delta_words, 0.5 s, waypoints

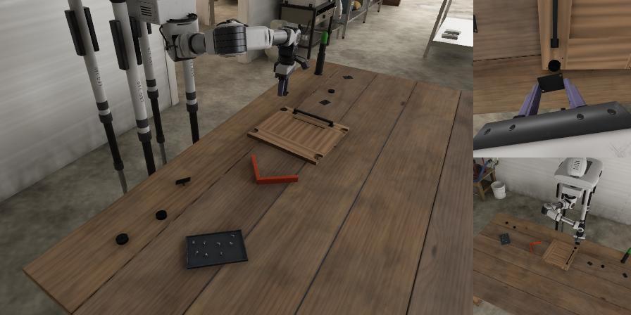R 194 579 1235, -3 100 1, -43 0 -90, 45. Base. Camera 672, 0 60 80, 100 0 0

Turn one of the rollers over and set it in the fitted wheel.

R left 4 up 3 near 7 tipnear 1 cw 12 tipright 2 close 7
